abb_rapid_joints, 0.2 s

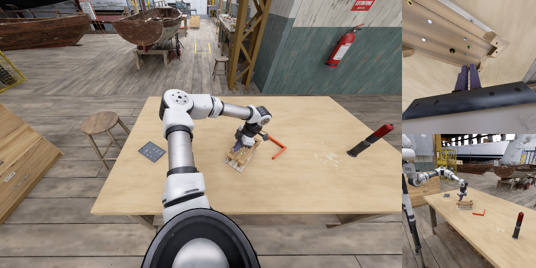R joints -18 104 108 99 81 88 11, 688 -184 105, -2 30 -95, -100 -2 2, 6. Torso joints 637. Base. Head 0 46. Camera 250 0 670, 69 0 -72, 0 -100 0
MoveAbsJ [-17.6,103.7,108.1,99.3,81.1,87.8,11.3], vmax, fine, tool0;
g_MoveTo 6.1;
Set_torso [637.2];
Set_base [0.0,0.0,0.0];
Set_head [-0.1,46.1];

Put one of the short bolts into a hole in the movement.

MoveAbsJ [-17.8,103.7,108.4,99.9,82.4,86.9,10.8], vmax, fine, tool0;
g_MoveTo 0.1;
